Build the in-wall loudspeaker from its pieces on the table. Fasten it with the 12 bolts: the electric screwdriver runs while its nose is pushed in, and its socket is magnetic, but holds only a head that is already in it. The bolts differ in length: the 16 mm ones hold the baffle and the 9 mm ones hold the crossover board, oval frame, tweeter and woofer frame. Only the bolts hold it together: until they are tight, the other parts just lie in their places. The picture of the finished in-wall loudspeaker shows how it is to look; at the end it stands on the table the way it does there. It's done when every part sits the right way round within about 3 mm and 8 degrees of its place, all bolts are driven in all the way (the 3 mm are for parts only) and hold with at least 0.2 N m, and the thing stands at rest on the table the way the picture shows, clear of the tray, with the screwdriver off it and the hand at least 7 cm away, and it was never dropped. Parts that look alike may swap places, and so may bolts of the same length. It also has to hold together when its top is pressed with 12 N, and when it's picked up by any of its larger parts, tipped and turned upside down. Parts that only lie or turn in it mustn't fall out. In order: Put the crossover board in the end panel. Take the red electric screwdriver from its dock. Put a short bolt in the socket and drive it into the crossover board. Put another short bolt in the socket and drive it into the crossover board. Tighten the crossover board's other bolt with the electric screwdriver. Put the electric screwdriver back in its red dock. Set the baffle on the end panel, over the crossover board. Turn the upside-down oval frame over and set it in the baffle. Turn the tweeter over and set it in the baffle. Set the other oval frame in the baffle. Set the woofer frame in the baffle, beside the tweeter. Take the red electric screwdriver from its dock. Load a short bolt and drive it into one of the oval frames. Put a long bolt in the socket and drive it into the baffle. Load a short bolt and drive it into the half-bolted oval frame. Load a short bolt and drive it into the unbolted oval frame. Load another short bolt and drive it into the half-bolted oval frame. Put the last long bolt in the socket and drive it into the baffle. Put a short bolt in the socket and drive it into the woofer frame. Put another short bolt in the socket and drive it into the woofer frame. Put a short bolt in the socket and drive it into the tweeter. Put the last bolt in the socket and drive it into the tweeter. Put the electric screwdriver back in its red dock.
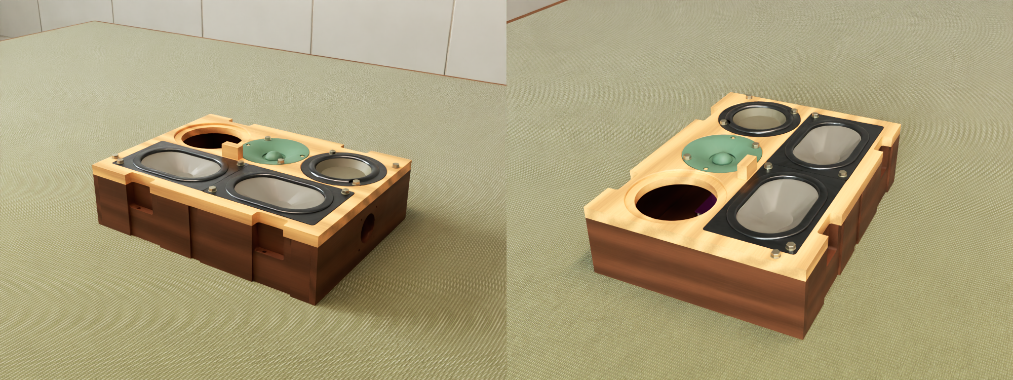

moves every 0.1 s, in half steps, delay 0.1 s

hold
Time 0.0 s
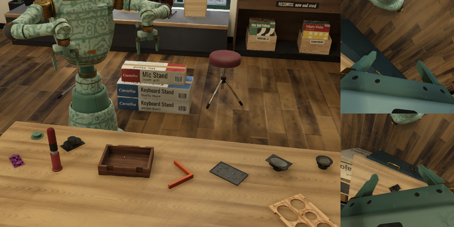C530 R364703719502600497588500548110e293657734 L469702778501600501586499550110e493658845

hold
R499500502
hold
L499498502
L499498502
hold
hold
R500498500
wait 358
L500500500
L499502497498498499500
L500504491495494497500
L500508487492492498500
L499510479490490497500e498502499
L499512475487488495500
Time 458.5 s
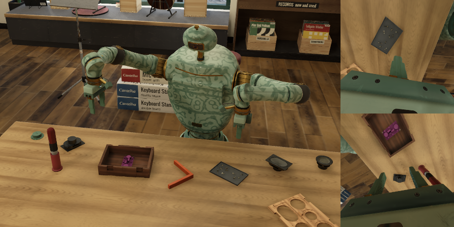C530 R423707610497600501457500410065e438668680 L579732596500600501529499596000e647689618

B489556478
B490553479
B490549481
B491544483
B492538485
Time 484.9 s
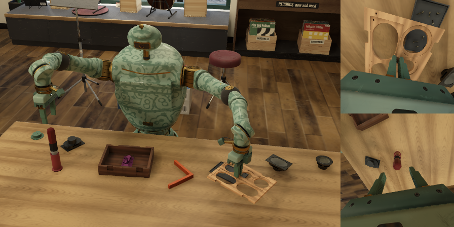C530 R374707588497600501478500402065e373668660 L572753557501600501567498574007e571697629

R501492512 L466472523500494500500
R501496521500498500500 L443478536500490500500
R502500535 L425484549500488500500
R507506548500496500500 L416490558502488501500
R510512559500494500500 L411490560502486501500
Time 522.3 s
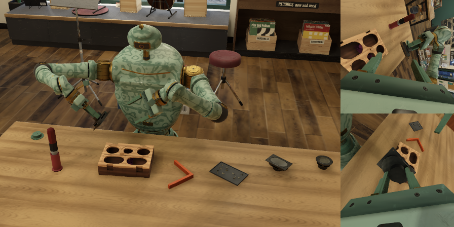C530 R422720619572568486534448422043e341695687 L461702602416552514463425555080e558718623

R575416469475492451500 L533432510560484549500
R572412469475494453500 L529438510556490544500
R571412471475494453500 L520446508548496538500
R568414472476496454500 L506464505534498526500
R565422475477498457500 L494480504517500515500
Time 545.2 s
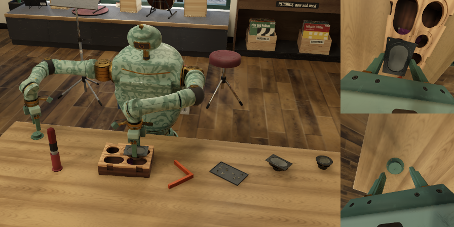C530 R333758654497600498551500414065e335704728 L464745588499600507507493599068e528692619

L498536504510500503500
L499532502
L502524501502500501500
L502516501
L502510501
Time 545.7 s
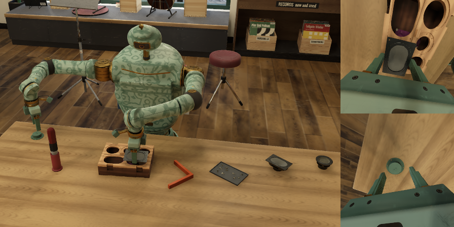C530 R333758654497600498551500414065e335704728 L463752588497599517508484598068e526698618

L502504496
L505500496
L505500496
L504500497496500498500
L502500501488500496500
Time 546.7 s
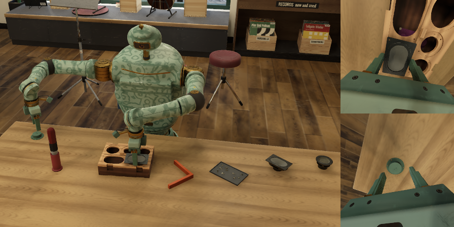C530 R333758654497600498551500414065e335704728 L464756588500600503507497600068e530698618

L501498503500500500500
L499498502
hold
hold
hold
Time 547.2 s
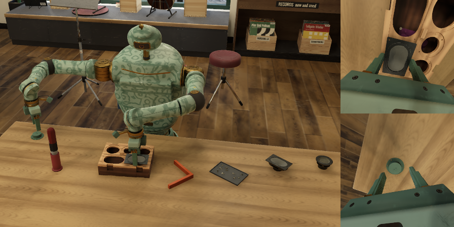C530 R333758654497600498551500414065e335704728 L464756588500600503507497600068e529698618

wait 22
L499498502
L499502502
L499504502
L499504502
L501502503
L501502503
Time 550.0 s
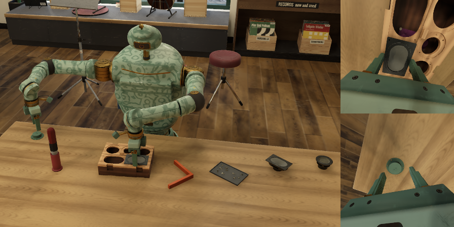C530 R333758654497600498551500414065e335704728 L464757588500600502507498600068e529699618

L501504503500500500500
hold
L501506503
L500500500500500500500
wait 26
L501500503500500500514
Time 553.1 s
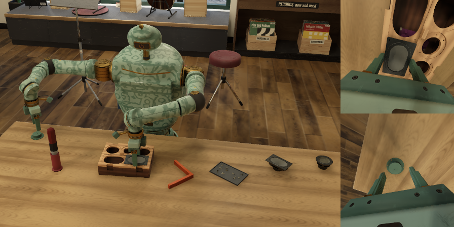C530 R333758654497600498551500414065e335704728 L464757588500600501507499600068e530699618

L501500503503500499507
hold
L499500502500500500500
L500498500
L500480500
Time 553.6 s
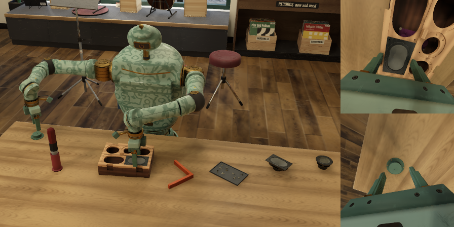C530 R333758654497600498551500414065e335704728 L464757588500600502507498600075e529699618

L500458500
L502444501
L502446501
L502464501
hold
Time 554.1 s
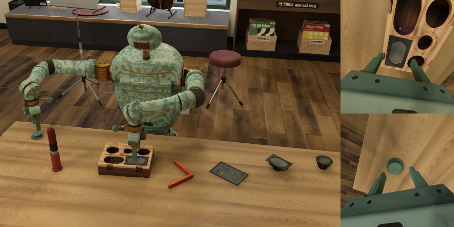C530 R333758654497600498551500414065e335704728 L464748588500600502507498600075e529693619

L500498500
hold
hold
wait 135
R499504502500502500500
R495514504500504500500
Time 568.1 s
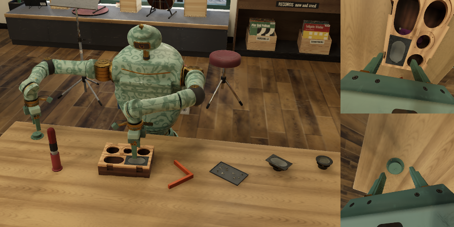C530 R333758654497600498551500414065e335704728 L464746588500600502507498600075e529692619

R490528506499508502500
R487542507499512502500
R490548506499512502500
R494542504
R499532502
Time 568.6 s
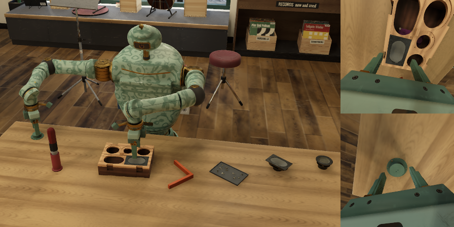C530 R331767655497600498545500411065e335705729 L464746588500600502507498600075e529692619

R500520500
R502512501
hold
hold
hold
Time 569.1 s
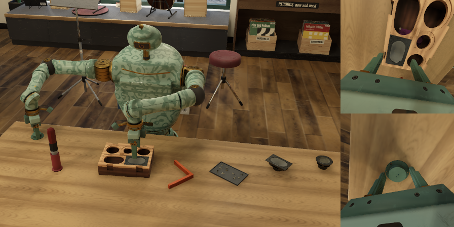C530 R330772655496600498544500410065e335705728 L464746588500600502507498600075e529692619

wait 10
R499498502500502500460
R499498502500502500460
R500498500500500500460
R502500501500500500490
R502500501500500500490
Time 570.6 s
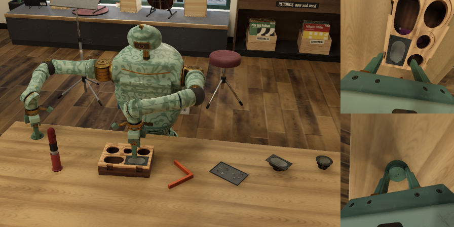C530 R330772655496600498544500410043e335705728 L464746588500600502507498600075e529692619

R502500501500500500490
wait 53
R499498502
R499494502 L502498501
R500486500 L502496501
R508472497499498497500 L502492501
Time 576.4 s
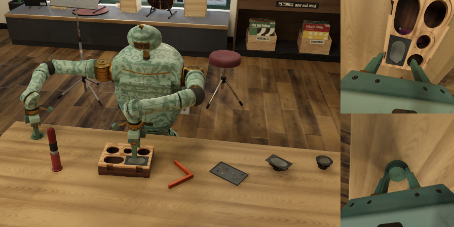C530 R330771655496600498544500410043e335705728 L464746588500600502507498600075e529692619

R519460494498496495500 L501488503501498503500
R539452486497490487500 L500480504501494507500
R560448479497484480500 L500474504503488513500
R580446471494478472500 L500466509505480521500
R591446468491476469500 L500460513508472529503
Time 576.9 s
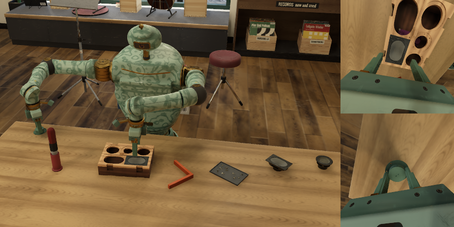C530 R340760652507600496551493414043e335704726 L464741589493600503501497600075e534691619

R597446464490474468500 L503452515511466535500
R600444464488474467500 L502448517517462538500
R598444463486476466500 L504448518520462540500
R598442463485476468500 L505448516522462540500
R595442463482476469500 L504446518526464541500
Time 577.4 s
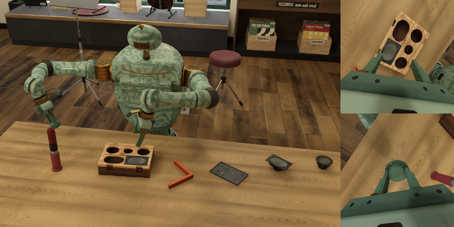C530 R363747643533594491563471428043e335704720 L464730592464593508476483595078e547696620

R593442463481478468500 L502446517529466540500
R591442463481480468500e502492465 L501444516532466539500
R592440466481480468500 L501444516532468539500e534548513
R594438465478480468500e505494460 L502442519534472538500
R595444463476482468500 L502446517539474538500
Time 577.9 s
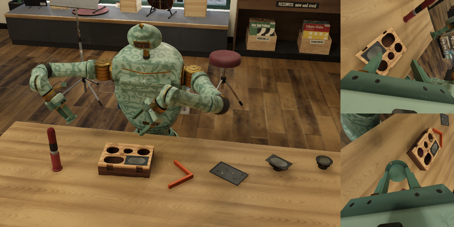C530 R387731634559579487564444447043e335703710 L465715595431572512460449576078e559706623

R595440463476482468500 L503440515539476538500
R594440465476484468500e508502454 L504442518542478537500
R592438462474486468500 L505442516543482538500
R590440461471486469500 L507444517543484538500
R592438462471488469500 L507442517544488536500
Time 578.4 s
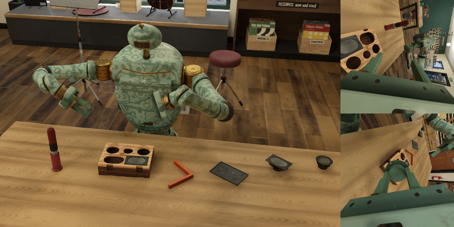C530 R411716625580557483551419471043e337703698 L466700599410540516470415542078e565718627

R593438463472490467500 L507442517544490536500
R593438463472492467500e524512440 L506448514542494533500
R593438463471492469500 L503456513535498527500
R591436463470494471500 L496468512526500520500
R588436464469496468500 L490480511515500514500
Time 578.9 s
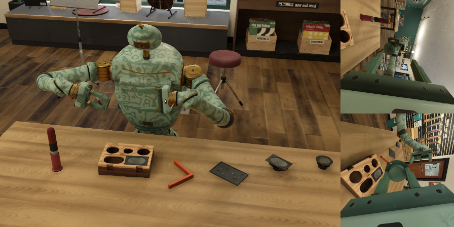C530 R437698615595527482527404501043e345707678 L468685602401504516496400503078e565730630

R583438466471498469500 L489490508507500508500
R577444468473500473500 L488496505
R558458474479500480500e542532449
R536472482485502486500 L495498502
R516486490493502492500 L497498501
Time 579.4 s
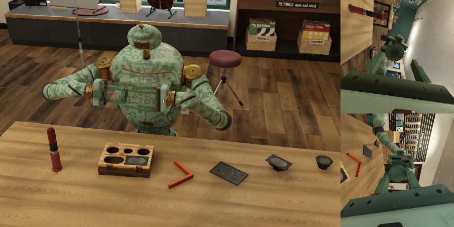C530 R454685608598503481507403522043e354712666 L466684603401498516501400498078e564731630

hold
hold
hold
hold
hold
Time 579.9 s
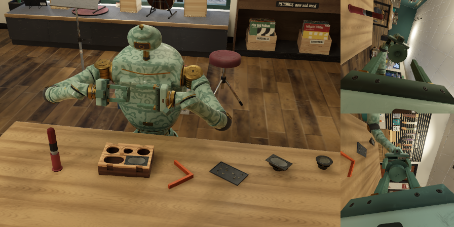C530 R456683606598499480504403525043e356714664 L466684603401498516501400498078e563732630

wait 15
L494498504
L483498507
L469498509501500498500
L458496512501502498500
L458496512503502499500
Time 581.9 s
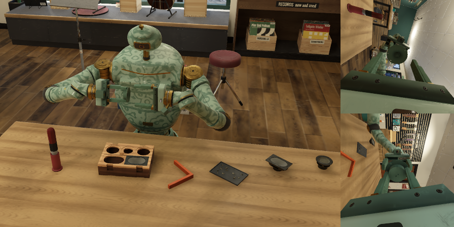C530 R456683606598499480504403525043e356714664 L461684604401499517501400498078e560731628

L468498510
L483500507
L494498504
hold
hold
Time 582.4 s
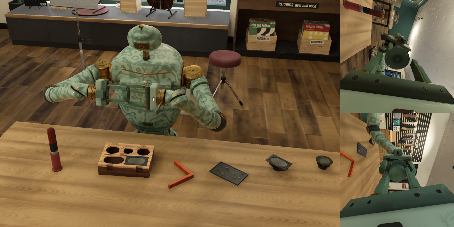C530 R456683606598499480504403525043e356714664 L455683606402499517500400497078e557730626

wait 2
L501500503500500500460
L501500503500500500460
L502498501500500500460
L500498500500500500490
L499498502500500500490
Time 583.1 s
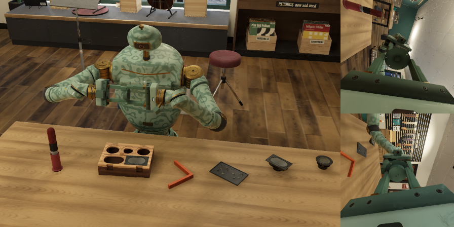C530 R456683606598499480504403525043e356714664 L455683606402499517500400497065e557730626

L499498502500500500490
hold
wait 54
R501500503500500500520
hold
hold
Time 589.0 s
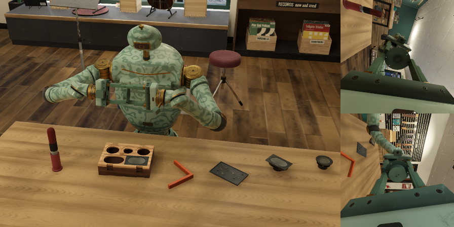C530 R456683606598499480504403525063e356714664 L455683606402499517501400497065e557730626

hold
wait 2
R499498502
R494498504
R485498503e499514506
R474500507
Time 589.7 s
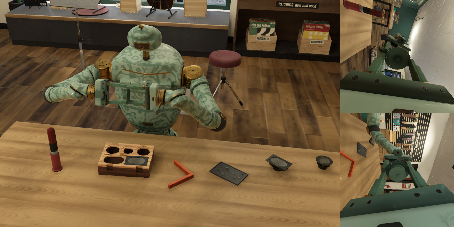C530 R455683607598499480504403525063e355715664 L455683606402499517500400497065e557730627

R464504509501500503500 L504498502
R456508516505500507500 L506500501
R452512523509500514500 L512502499499500497500
R450516531515500523500 L518506500498502495500
R451522538519500532500 L520518501497506485500
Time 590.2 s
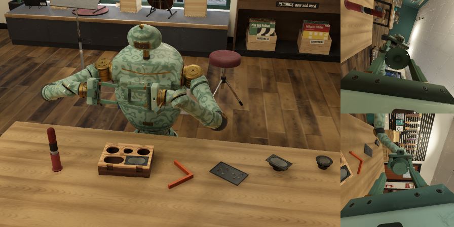C530 R445685610598506480511403521063e351715670 L457684606402500517499400497065e558730627

R455530544525502540500 L512538504493510470500
R456534547527506543500 L500556504491514457500
R456536547528508546500 L492566507486516448500
R454536546527510548500 L489572508485518443500
R453534548527510548500 L490574506481518441500
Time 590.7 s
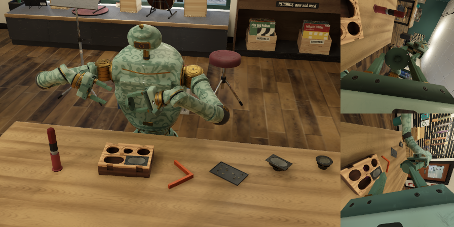C530 R432696622585549482549413494063e343700682 L457699607412539528462408509065e558716624

R451534547527512548500 L491574504480518443500
R453534548526514549500 L493572505477520443500
R453534548525516549500 L494570504476522447500
R452532550522516549500 L496568503474526451500
R449530550520518549500 L496566500473530452500
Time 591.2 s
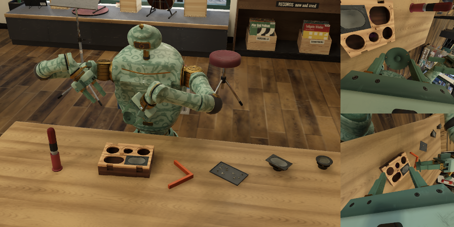C530 R421705633558580486575440471063e342693686 L455717608443577530430436532065e549703620

R448530548518518548500 L496564500469534455500
R447530547517518549500 L494562499468534457500
R449528546516520548500 L495562497465532459500
R455522544513518545500e506466510 L496560495466530462500
R462516539509516539500 L496554495468526470500
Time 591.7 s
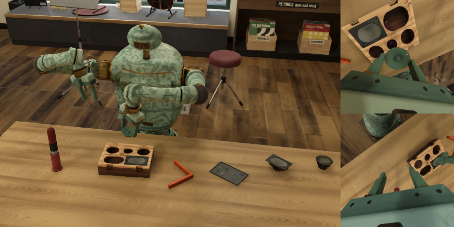C530 R406714646515599494584484448063e342684690 L453736607488599512429483569065e530689619

R472512528505512530500 L496544495475518478500
R484506519503506520500 L496530498486510488500
R492504512503502511500 L497522501494504495500
R497502505 L499514502
L500508500
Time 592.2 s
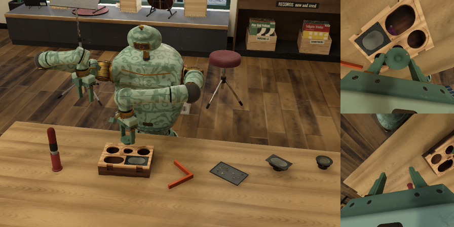C530 R401716650499600497582499443063e343681691 L452744607500600501435500576065e524689620

hold
hold
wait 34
L501500503495500497500
L500504504487500491500
R499498502 L500514504482500486500
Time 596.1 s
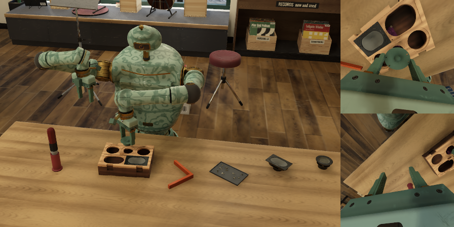C530 R401716650499600497582499443063e343681691 L452745607501600500435501576065e524689620

L501530503486500488500
L501538503492500494500
L502536501
L502526501
L502516501
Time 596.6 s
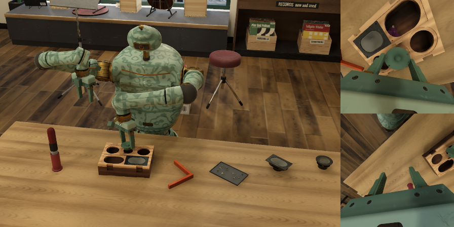C530 R401716650499600497582499443063e343681691 L452752607508599490435513575065e520690620

L499508502
L498504504
L497502505
hold
L498500504502500501500
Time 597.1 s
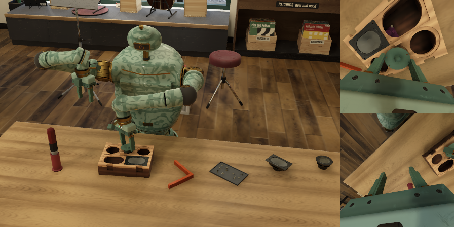C530 R401716650499600497582499443063e343681691 L452755607508599490435513575065e520692620

L501502503508500506500
L501504503514500512500
L502506501518500514500
L500504500514500512500
L502504501
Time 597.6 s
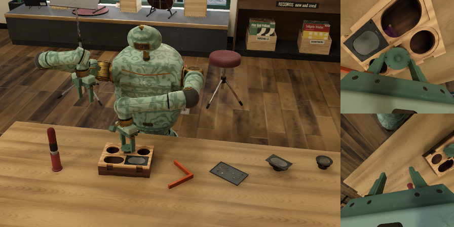C530 R401716650499600497582499443063e343681691 L452756607501600499435501576065e524696619

hold
hold
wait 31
L501500503503500499500
L501504503504500497500
L501506503504500497500
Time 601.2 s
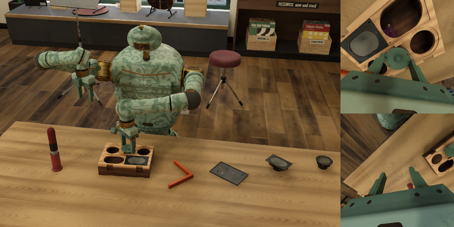C530 R401716650499600497582499443063e343681691 L452756607499600501434499576065e525697618

L501506503
L501504503
L501504503
L501506503
L500500500500500500500
L501498503
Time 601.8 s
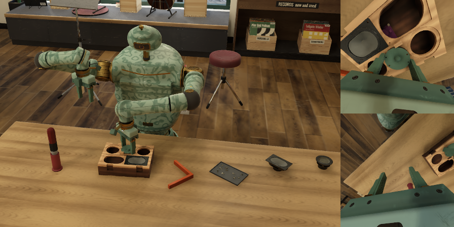C530 R401716650499600497582499443063e343681691 L452757607500600502435499576065e524697618

hold
hold
hold
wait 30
L501500503503500499514
L501500503503500499507
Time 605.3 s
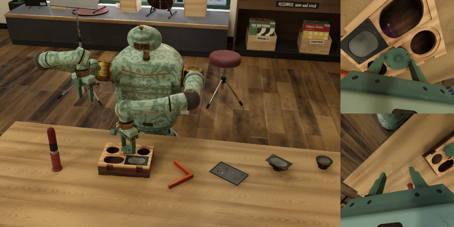C530 R401716650499600497582499443063e343681691 L452757607501600503435498576079e524697618

hold
hold
hold
hold
L500494500
L500476500
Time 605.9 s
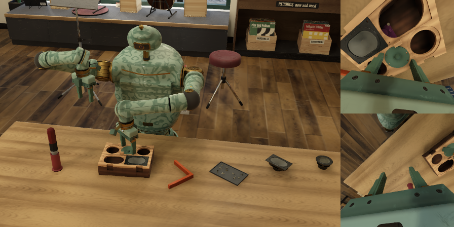C530 R401716650499600497582499443063e343681691 L452757608501600503435498576072e524697618

L499454502
L501444503
L500448500
L501470498
hold
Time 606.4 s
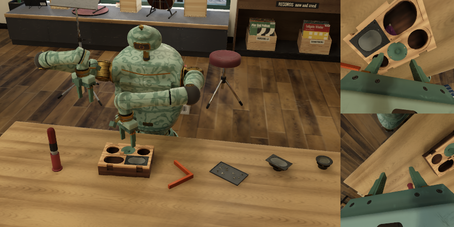C530 R401716650499600497582499443063e343681691 L452746607501600503434498576072e524691619

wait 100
L501496503
L501494503
L506490501
L516488499500496500500
L537490499500490500500
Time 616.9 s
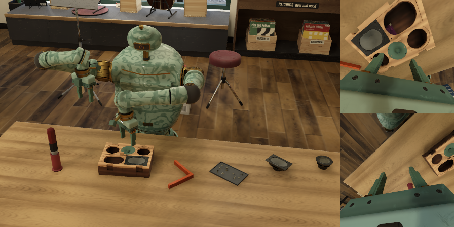C530 R401716650499600497582499443063e343681691 L453745607501600503434498576072e524689620

L562494498498482499500
L584498494498476499500
L598500489500474500511
L602502489500472500500
L604504490500472500500
